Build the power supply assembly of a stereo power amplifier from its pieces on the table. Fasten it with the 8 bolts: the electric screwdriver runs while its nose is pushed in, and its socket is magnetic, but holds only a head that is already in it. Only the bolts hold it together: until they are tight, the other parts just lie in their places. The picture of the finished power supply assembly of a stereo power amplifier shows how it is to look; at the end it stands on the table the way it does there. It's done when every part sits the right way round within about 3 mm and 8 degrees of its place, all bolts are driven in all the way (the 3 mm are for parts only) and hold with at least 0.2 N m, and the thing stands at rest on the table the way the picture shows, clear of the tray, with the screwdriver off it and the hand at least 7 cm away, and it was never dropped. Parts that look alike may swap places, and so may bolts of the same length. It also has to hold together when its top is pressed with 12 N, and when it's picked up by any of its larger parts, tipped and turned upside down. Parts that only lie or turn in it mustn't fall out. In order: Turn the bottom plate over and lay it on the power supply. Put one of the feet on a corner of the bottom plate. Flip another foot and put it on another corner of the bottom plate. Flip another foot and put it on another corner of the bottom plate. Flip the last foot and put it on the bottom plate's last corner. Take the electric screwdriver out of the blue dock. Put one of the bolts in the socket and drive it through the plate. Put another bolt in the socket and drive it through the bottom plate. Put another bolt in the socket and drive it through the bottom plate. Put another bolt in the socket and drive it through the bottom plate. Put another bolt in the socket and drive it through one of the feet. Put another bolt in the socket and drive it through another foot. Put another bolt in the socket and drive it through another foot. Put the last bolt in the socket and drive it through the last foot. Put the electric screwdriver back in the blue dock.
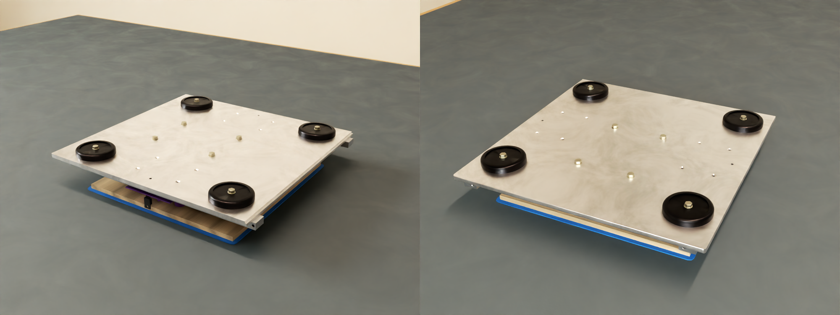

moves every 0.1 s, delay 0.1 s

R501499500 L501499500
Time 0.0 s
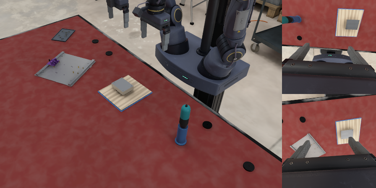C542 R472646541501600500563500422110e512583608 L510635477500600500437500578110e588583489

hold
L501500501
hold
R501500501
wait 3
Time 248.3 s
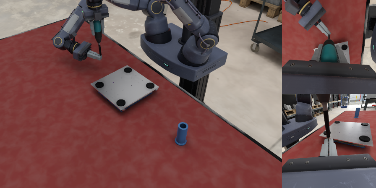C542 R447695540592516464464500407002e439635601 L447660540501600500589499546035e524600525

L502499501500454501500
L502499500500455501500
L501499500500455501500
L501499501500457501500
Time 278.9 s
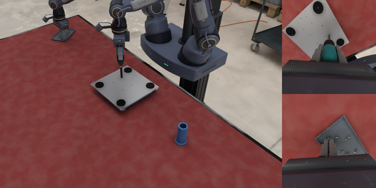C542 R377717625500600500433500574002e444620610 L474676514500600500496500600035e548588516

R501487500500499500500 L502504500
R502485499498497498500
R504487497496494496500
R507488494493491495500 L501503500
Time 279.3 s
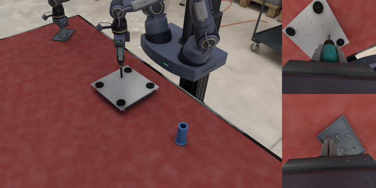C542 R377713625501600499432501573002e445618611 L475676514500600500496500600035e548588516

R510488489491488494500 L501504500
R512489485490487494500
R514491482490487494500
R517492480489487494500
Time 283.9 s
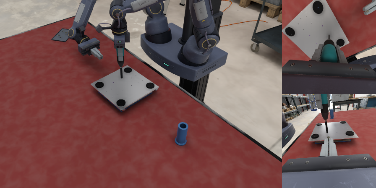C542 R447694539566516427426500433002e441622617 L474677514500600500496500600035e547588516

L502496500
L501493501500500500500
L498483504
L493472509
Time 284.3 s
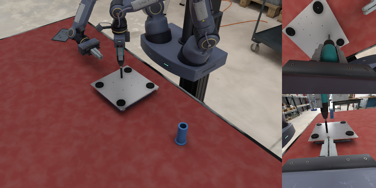C542 R447694539566516427426500433002e441622617 L474676514500600500495500600035e548588516

L485470515
L476471521
L471472527
L472475528
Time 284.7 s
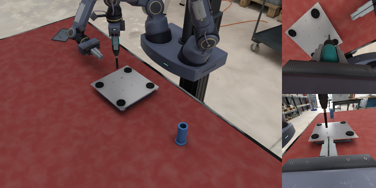C542 R447694539566516427426500433002e441622617 L468664520500600500496500600035e544588520

L472478528
R502499500 L472482528
L473488526
L477495521
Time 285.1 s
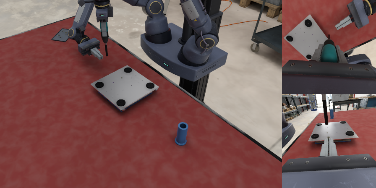C542 R447694539566516427426500433002e441622617 L454654533500600500496500600035e533593527

L485502514
L493507506
L498506501
hold
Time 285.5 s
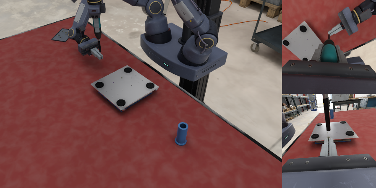C542 R447694539566516427426500433002e442622617 L447655539500600500496500600035e525597531

hold
hold
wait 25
L503500500
L504503500
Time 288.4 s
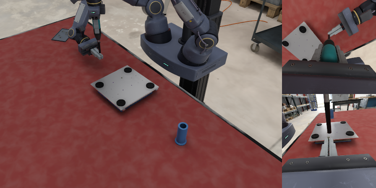C542 R447694539566516427426500433002e441622617 L446656539500600500496500600035e525598531

L504504500
R501499500 L504504500
L503503500
L503503500
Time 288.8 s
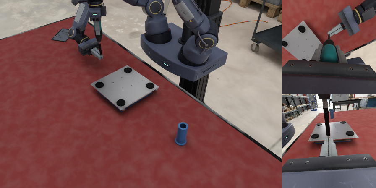C542 R447694539566516427426500433002e441622617 L447658540500600500496500600035e526597531

L502501500
L501500500
L500500500500496500500
L501500500501493501500
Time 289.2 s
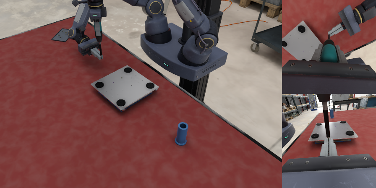C542 R447694539566516427426500433002e442622617 L448659540500600500495500600035e526597531

L501500500500491501500
L501499500499491500500
L501499500499491499500
L502499500500489499500
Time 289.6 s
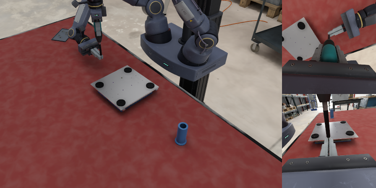C542 R447694539566516427426500433002e442622617 L447659540500600500482500598035e526597531

L502499500500480500500
L502499501500470501500
L502499501500465501500
L501499501500463500500
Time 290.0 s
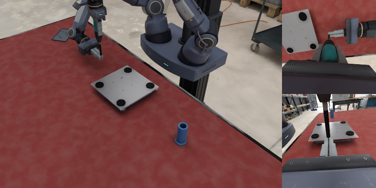C542 R447694540566516427426500433002e442622617 L447659540500600500448500586035e526597533

L501499500500464500500
L501499500500468500500
L501498500500495501500
L501498501500527500500
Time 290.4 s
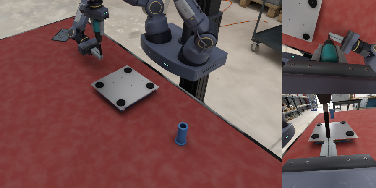C542 R447694539566516427426500433001e442622617 L447659540500600500415500553035e526596536

L502499500501542500500
L502499499501546500500
L502498500501546500500
L502498500500546500500
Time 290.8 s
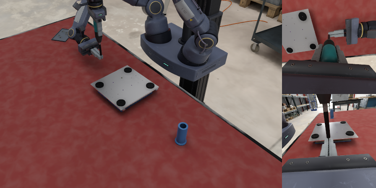C542 R447694539566516427426500433002e441622617 L447660540500600500462500593035e526597533

L502498500500546500500
L502498499501543500500
L502499499501529500500
L502500500
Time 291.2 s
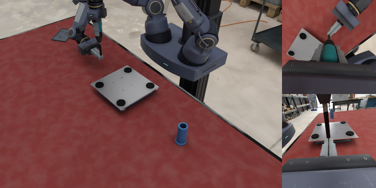C542 R447694539566516427426500433001e442622617 L447660540500600500526500597035e525598529

hold
L501499500500500500500
hold
hold
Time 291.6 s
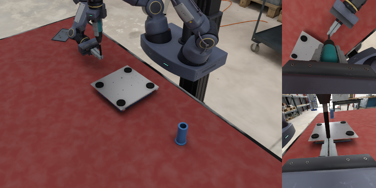C542 R447694539566516427426500433002e441622617 L447660540500600500530500595035e525598529

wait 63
R501499500500500500515
R501499500500500500510
hold
hold
hold
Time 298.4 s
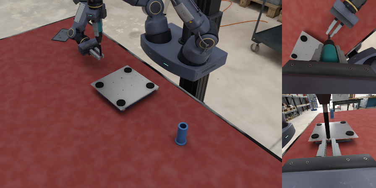C542 R447694539566516427426500433015e441622617 L447660540500600500530500595035e525598529

hold
R500500502
R495500506 L501496500
R492500509502501499500 L501495500
R494500508507502498500 L502494500
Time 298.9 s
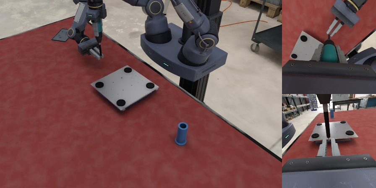C542 R446694541566516427426500433012e441623618 L447660540500600500530500595035e525598529

R497500507511502496500 L503493499
R498501507514503495500 L504492498
R495502510517504494500 L504494496
R493502512517504494500 L505496494
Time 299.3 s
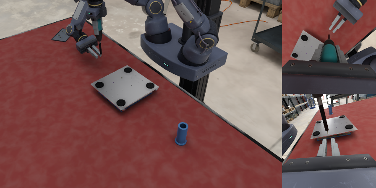C542 R444695544565524427424514437012e443619618 L448657539500600500530500595035e526597529

R492502513517505494500 L507497492
R491501515517506495500 L508498490
R491501517517506495500 L509498489
R490501518516506495500 L509498488
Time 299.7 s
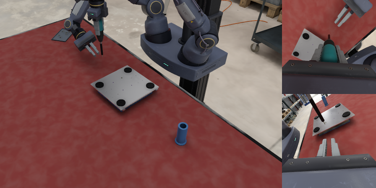C542 R440696550562536430422536449012e446614617 L450657536500600500530500595035e528596527

R489500519516507495500 L510499487
R488500520516507495500 L510498487
R487500521516508495500 L510498487
R487501523516509495500 L510499486
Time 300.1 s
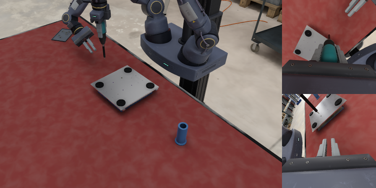C542 R434697558559548435421553468012e449610617 L453657531500600500530500595035e532594524

R487501525516509495500 L510500486
R486502526516509496500 L510500486
R485502525515510497503 L509500486
R485502526515510496500 L509500486
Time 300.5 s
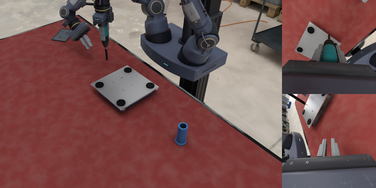C542 R428698569554559440423564493012e451608618 L457657525500600500530500595035e536593521

R486502526515510496500 L509500487
R487502527515511497500 L509500486
R486501527514512498495 L509501485
R484502528514512498500 L510500485
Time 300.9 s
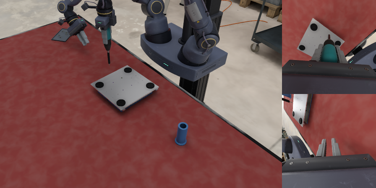C542 R421699581548569446428566520015e452607618 L460658519500600500530500595035e539592518

R483502529514512498500 L510500485
R484502530514512498504 L510500486
R485502529513513498500 L509500488
R486503529513513499500 L510502488
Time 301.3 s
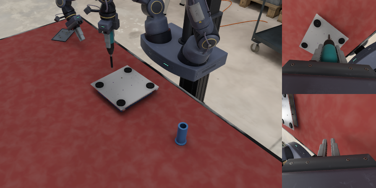C542 R413700594542578454437562547009e452607618 L464659512500600500530500595035e542591515

R485503530513514499500 L510503487
R485502528512514499500 L510501486
R486501527512514500500 L510501486
R487500527512514500500 L510502486
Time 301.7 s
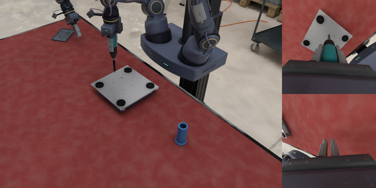C542 R406702606535585461451552570009e451608618 L468660507500600500530500595035e546590513

R487500527512515500500 L510503486
R487501527511515501500 L509503487
R487502526511515502500 L509504487
R487503524511515502500 L509505488
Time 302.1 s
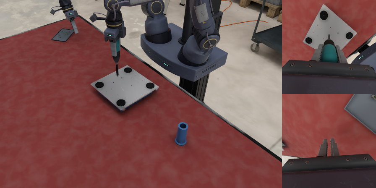C542 R400702618527591470468538587009e450609618 L471662501500600500530500595035e548590511

R488504523510515502500 L509505489
R488504523510516502500 L508505490
R488504521509516503500 L507505492
R489504519509516503500 L507505492
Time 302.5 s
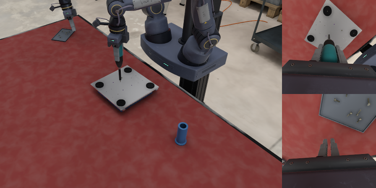C542 R394704629519596479490523597009e449611617 L474665496500600500530500595035e550590509

R490504518509516503500 L506505492
R491504516508515504500 L504506494
R492505515508516505500 L504506495
R493506514508516505500 L504505496
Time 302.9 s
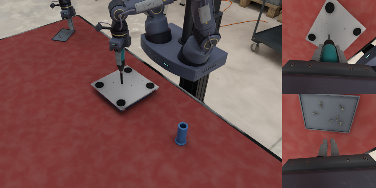C542 R389707637510599489513510599009e447613615 L476668493500600500530500595035e551590508

R494506512507516505500e498506488 L503504496
R496504510506514504500e497508483 L501503498
R497505507505511503500e496511480 L501503499
R497508505503506502500 L501502500
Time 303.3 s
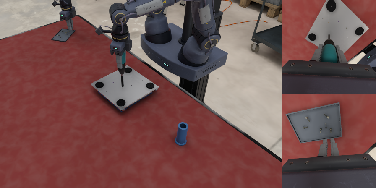C542 R386709642502600498535501594009e447615610 L477671491500600500530500595035e551591507

R499509504501502501500 L502501500
R500504503
hold
hold
